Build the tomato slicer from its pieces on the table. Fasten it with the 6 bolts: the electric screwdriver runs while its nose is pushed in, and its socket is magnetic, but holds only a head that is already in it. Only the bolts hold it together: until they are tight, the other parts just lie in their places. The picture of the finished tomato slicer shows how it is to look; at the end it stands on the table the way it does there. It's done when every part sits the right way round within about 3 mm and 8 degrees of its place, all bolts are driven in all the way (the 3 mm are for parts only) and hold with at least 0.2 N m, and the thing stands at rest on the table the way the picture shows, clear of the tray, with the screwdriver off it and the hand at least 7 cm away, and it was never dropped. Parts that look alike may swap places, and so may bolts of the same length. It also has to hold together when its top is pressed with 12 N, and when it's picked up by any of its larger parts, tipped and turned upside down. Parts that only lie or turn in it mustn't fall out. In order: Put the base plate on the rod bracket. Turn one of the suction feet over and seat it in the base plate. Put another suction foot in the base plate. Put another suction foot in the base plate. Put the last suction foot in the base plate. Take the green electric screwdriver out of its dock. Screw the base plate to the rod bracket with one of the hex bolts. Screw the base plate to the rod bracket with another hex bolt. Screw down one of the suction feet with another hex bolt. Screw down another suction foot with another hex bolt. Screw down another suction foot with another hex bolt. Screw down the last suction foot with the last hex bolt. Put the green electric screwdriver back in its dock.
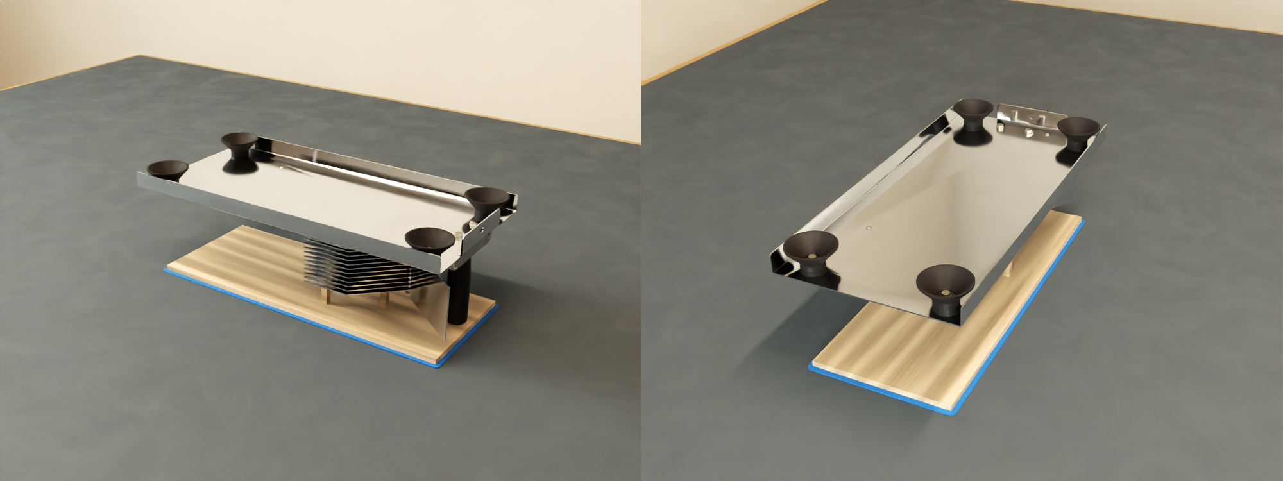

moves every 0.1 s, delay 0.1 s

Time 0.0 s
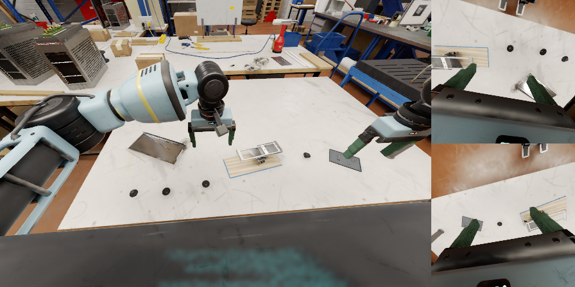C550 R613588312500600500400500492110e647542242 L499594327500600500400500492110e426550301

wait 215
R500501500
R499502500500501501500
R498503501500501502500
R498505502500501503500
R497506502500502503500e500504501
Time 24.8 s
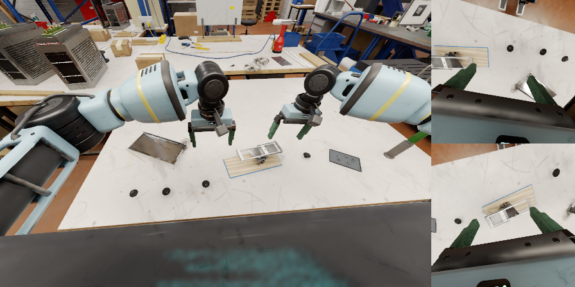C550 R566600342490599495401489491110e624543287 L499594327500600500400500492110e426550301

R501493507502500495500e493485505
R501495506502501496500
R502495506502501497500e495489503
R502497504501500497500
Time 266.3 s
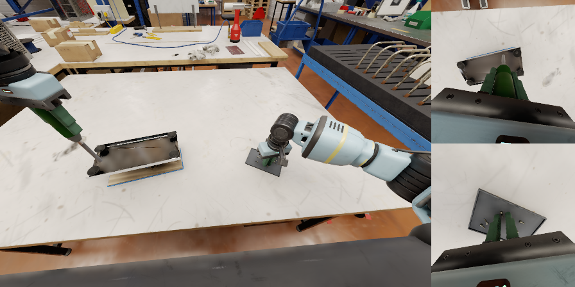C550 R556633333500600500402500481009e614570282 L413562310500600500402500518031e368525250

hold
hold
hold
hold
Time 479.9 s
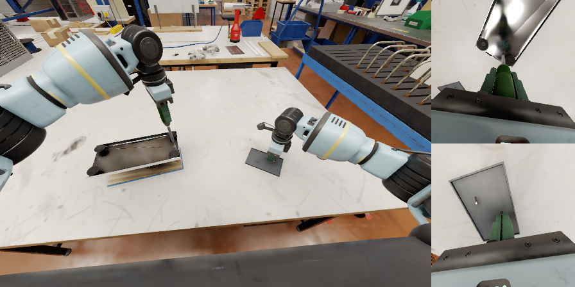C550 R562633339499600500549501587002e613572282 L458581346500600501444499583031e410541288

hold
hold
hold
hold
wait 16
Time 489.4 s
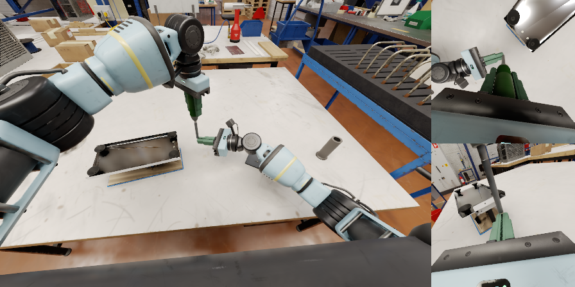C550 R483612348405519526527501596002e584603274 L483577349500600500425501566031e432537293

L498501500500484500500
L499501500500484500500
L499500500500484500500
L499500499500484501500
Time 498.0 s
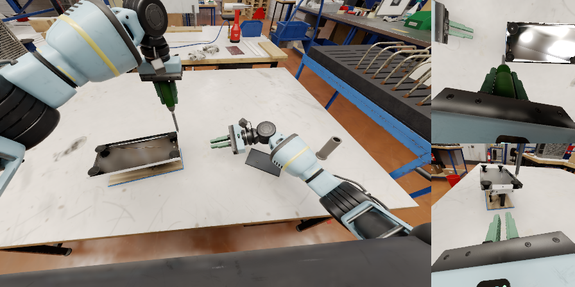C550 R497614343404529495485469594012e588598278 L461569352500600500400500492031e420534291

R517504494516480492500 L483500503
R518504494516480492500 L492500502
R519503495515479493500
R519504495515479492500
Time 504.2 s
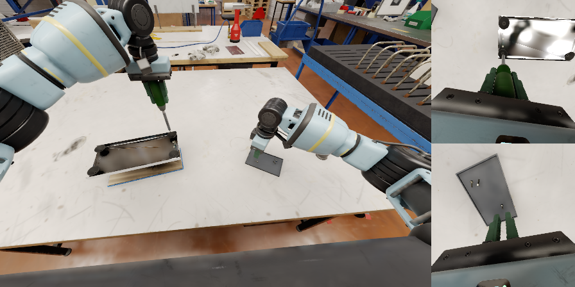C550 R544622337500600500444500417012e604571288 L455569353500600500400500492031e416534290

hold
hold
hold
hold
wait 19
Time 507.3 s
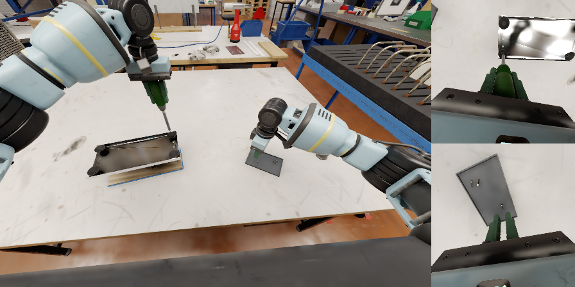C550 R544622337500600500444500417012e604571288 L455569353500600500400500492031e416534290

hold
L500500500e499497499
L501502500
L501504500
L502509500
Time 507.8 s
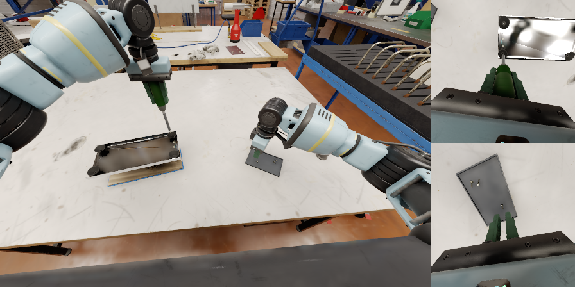C550 R544622337500600500444500417012e604571288 L455570353500600500400500492031e415534290

L502511500
L501511500
L500509500
L499505500
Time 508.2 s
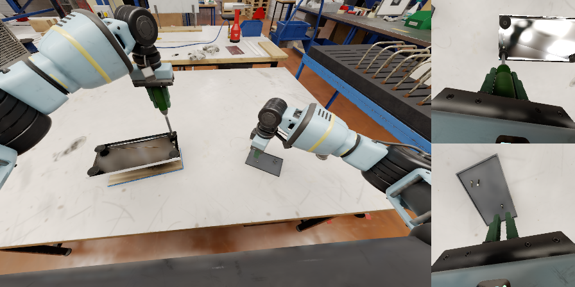C550 R544622337500600500444500417012e604571288 L456574353500600500400500492031e415537290

hold
L500500500
hold
hold
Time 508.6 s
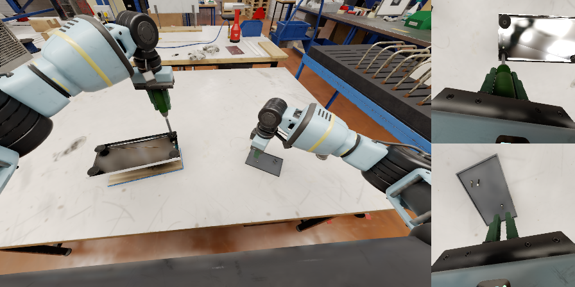C550 R544622337500600500444500417012e604571288 L456576353500600500400500492031e415538290

hold
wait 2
L501500500
L501501500
L501502500
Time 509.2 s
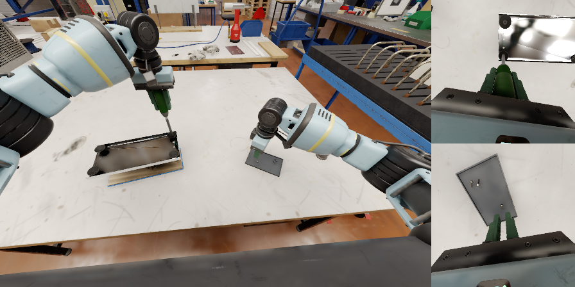C550 R544622337500600500444500417012e604571288 L456576353500600500400500492031e415538290

L500502500
L500501500
L499501500
L500500500
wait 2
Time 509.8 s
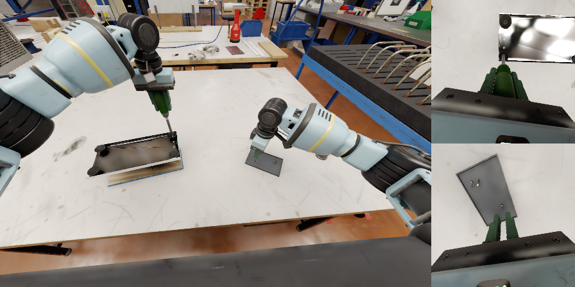C550 R544622337500600500444500417012e604571288 L456577353500600500400500492031e415538290

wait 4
L499500500
L498500499
L499500498
L502500499
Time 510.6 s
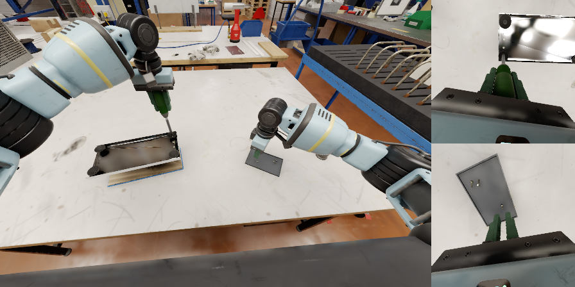C550 R544622337500600500444500417012e604571288 L455577353500600500400500492031e414538290

L503500500
L503500501
L502500502
L500501502
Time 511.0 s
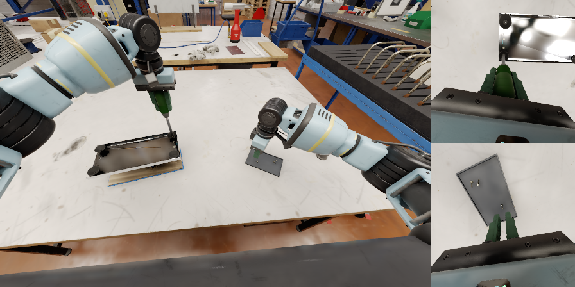C550 R544622337500600500444500417012e604571288 L456577354499600500400499492031e416538290

L499500502
L499500501
L499500500
L500500499
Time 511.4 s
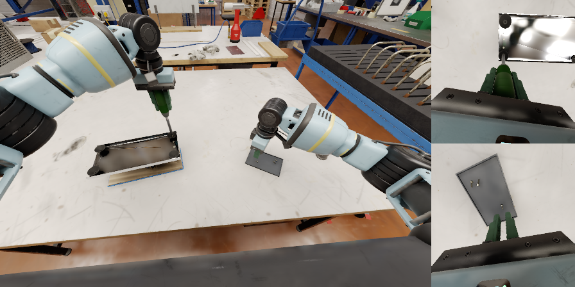C550 R544622337500600500444500417012e604571288 L456577354500600499400500492031e416538290

L500500498
L501500498
L501499499
L502499500
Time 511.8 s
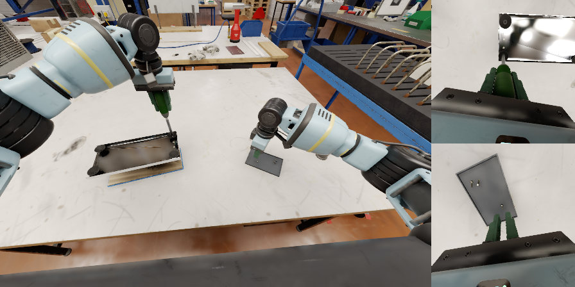C550 R544622337500600500444500417012e604571288 L456577353500600500400500492031e415538290

L502500501
L501500501
L499500501
L498500501
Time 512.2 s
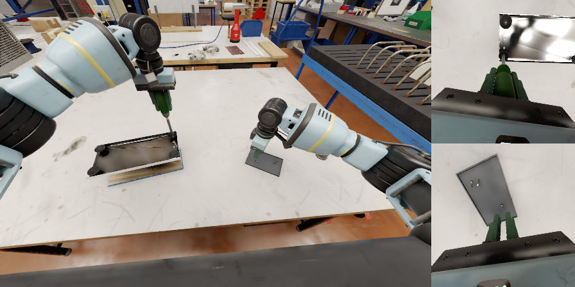C550 R544622337500600500444500417012e604571288 L456577353500600500400500492031e415538290

L498499500
hold
L500500499
L501500499
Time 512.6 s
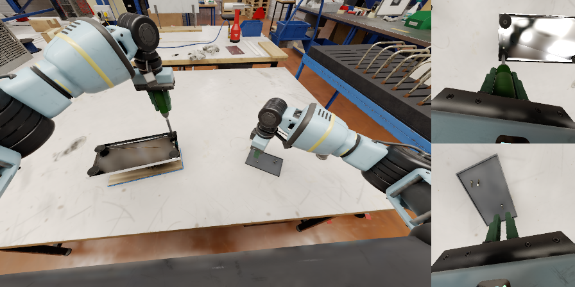C550 R544622337500600500444500417012e604571288 L456577353500600500400500492031e415538290

hold
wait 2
L500499501
hold
L500499500
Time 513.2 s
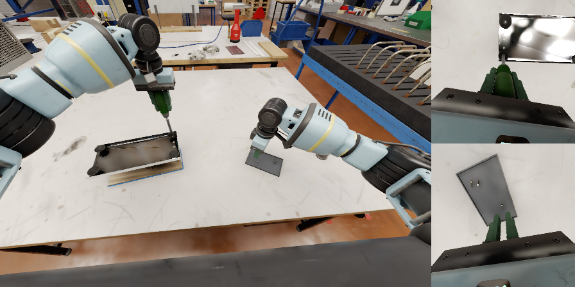C550 R544622337500600500444500417012e604571288 L456577354500600500400500492031e415538290

hold
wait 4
L499500499
hold
L499500500
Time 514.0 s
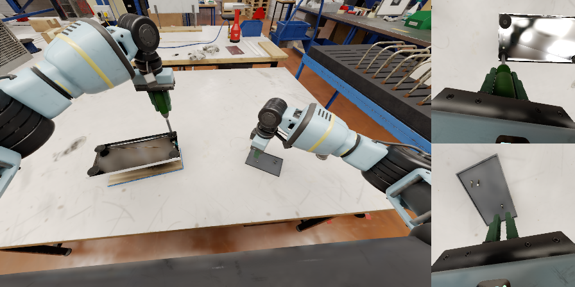C550 R544622337500600500444500417012e604571288 L456577353500600500400500492031e415538290

L500501500
hold
L501501500
L501501500
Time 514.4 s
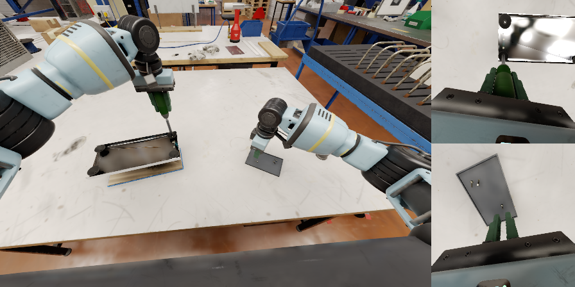C550 R544622337500600500444500417012e604571288 L456578353500600500400500492031e415539290

L500502500
hold
L500499500
hold
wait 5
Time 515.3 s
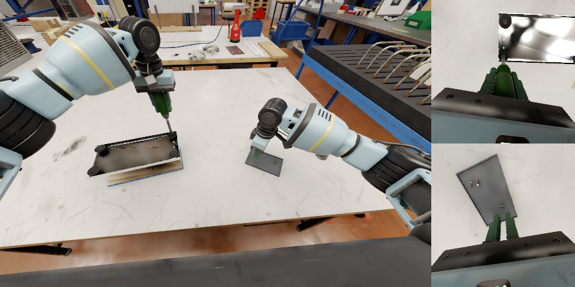C550 R544622337500600500444500417012e604571288 L456578353500600500400500492031e415539290

L499499500
L498500500
L498500499
L500499499
L501499499
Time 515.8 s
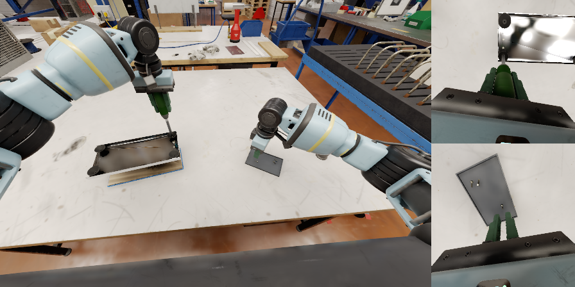C550 R544622337500600500444500417012e604571288 L455578353500600500400500492031e414539290

L502499500
hold
L501499501
L500499502500500499500
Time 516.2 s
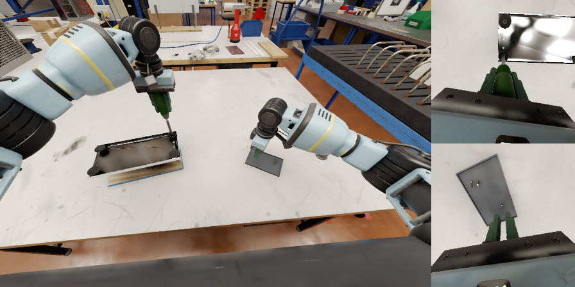C550 R544622337500600500444500417012e604571288 L456578353500600500400500492031e415539290

hold
L498499500
L498499499
L500499498
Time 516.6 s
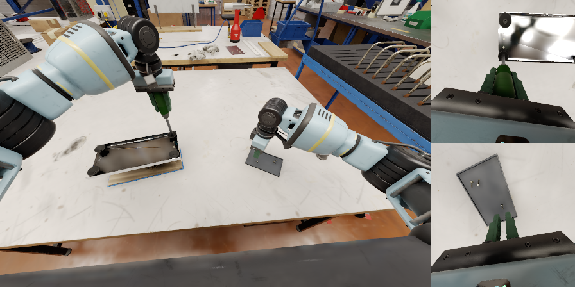C550 R544622337500600500444500417012e604571288 L455578354501600500400501492031e415539290

hold
L501499499
L501499499
L502500500
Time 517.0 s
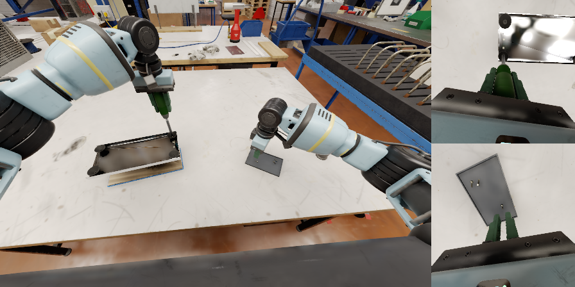C550 R544622337500600500444500417012e604571288 L456578353501600500400501492031e414539290

L501499501
hold
L499499501
L499500501
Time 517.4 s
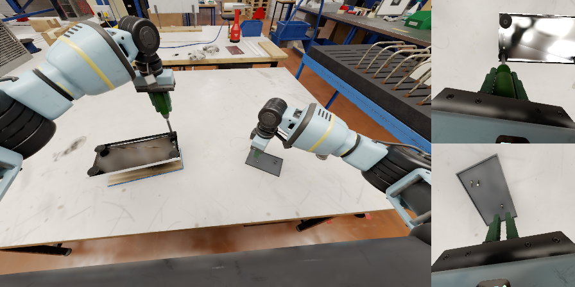C550 R544622337500600500444500417012e604571288 L456578353501600500400501492031e415539290

L499500500
L499500499
L500500498
hold
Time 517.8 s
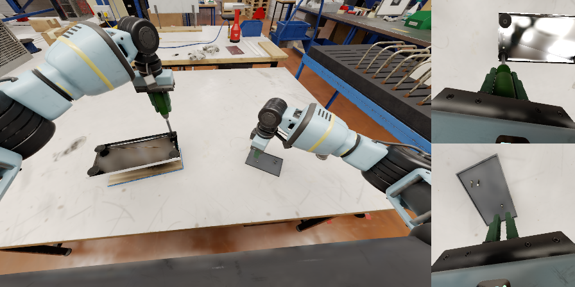C550 R544622337500600500444500417012e604571288 L455578353501600500400501492031e414539290

hold
L501501500
L500501501
hold
L500500501
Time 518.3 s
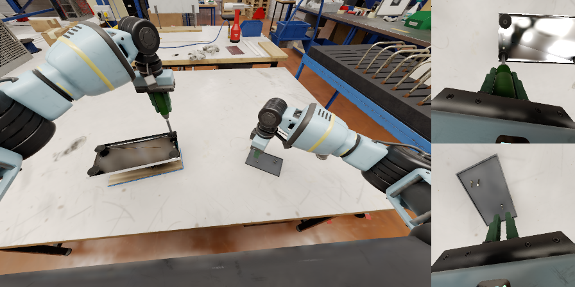C550 R544622337500600500444500417012e604571288 L456578353501600500400501492031e414539290

hold
hold
hold
hold
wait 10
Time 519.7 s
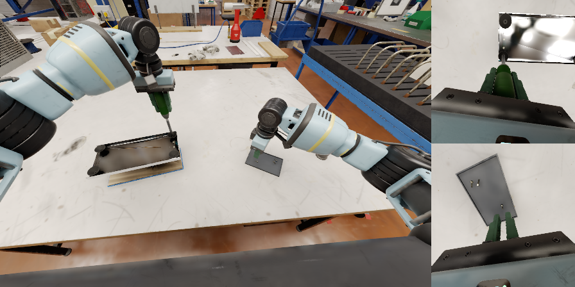C550 R544622337500600500444500417012e604571288 L456578354501600500400501492031e415539290

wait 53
L500499500
L501498500
L501497500
hold
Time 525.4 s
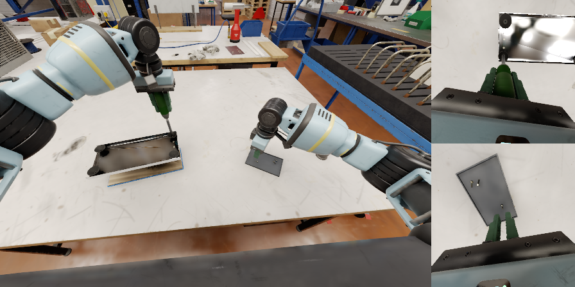C550 R544622337500600500444500417012e604571288 L456578353501600500400501492031e415539290

L500497499
L499498499
hold
hold
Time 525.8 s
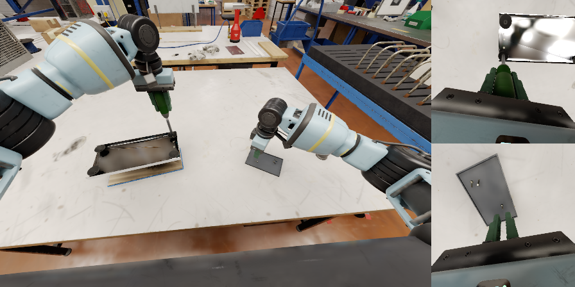C550 R544622337500600500444500417012e604571288 L456577353501600500400501492031e414539290

hold
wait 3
L500501499
hold
L499501500
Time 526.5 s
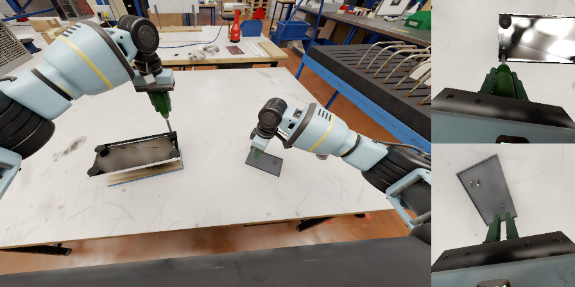C550 R544622337500600500444500417012e604571288 L456578353501600500400501492031e414539290

hold
L500501500
L501501500
L500499500
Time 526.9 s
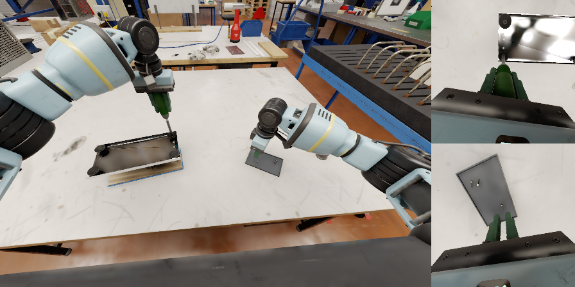C550 R544622337500600500444500417012e604571288 L456578353501600500400501492031e414540290

hold
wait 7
L499499500
L499499499
L500500498
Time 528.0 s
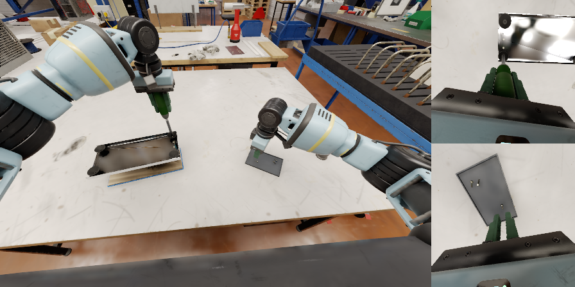C550 R544622337500600500444500417012e604571288 L455578353501600500400501492031e414539290

L502500499
L502500500
L502500501
L501500502
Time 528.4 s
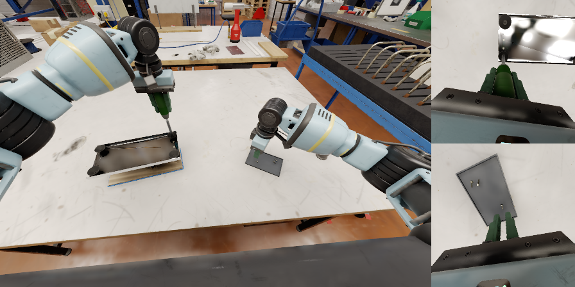C550 R544622337500600500444500417012e604571288 L456578353501600500400501492031e414540290

L499500502
L498500501
L498500500
L498500499
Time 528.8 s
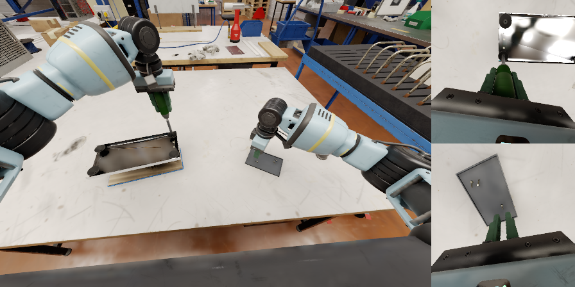C550 R544622337500600500444500417012e604571288 L456578354501600500400501492031e415540290

L499500499
L501500499
L502499499
L502499499
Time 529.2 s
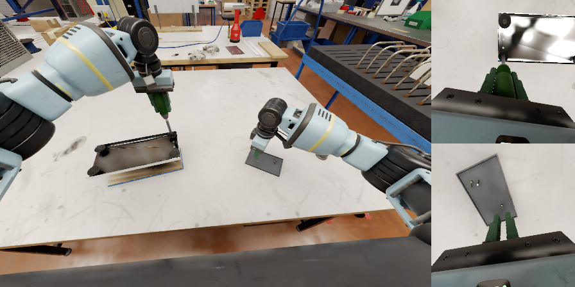C550 R544622337500600500444500417012e604571288 L455579353501600500400501492031e414540290

hold
L501499501
hold
L500499501
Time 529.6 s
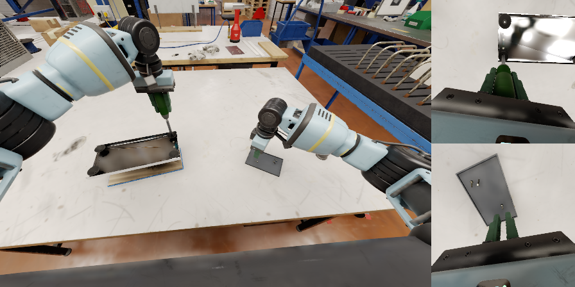C550 R544622337500600500444500417012e604571288 L456579353500600500400500492031e415540290

hold
L500499500
hold
hold
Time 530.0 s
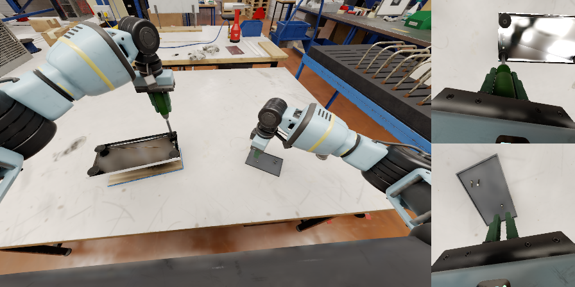C550 R544622337500600500444500417012e604571288 L455578353500600500400500492031e415540290

L501499499
hold
L501499500
L501500500
